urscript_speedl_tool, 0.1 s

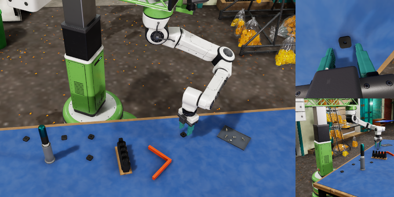R 247 1233 1098, 0 100 0, -63 0 77, 44. Base. Camera 1275, 3 68 73, 100 -5 0

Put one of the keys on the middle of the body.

speedl(in_tool([0.012, -0.002, 0.035, -0.04, -0.05, 0.06]), a=5)
rq_move(134)
set_base([0.000, 0.000, 0.00])
